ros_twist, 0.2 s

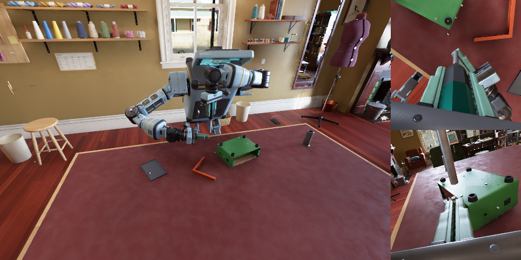R 422 -131 123, 20 98 -9, 98 -20 0, 2. L 431 -118 281, -1 0 -100, 48 -88 -1, 31. Base. Camera 1260 -399 688, -84 20 -51, 23 97 0

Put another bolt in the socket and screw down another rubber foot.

right_twist: {linear: {x: 0.000, y: 0.000, z: 0.000}, angular: {x: 0.00, y: 0.00, z: 0.00}}
right_gripper: {position: 0.005}
left_twist: {linear: {x: -0.006, y: -0.008, z: -0.020}, angular: {x: 0.00, y: 0.00, z: 0.00}}
left_gripper: {position: 0.015}
cmd_vel: {linear: {x: 0.000, y: 0.000}, angular: {z: 0.00}}
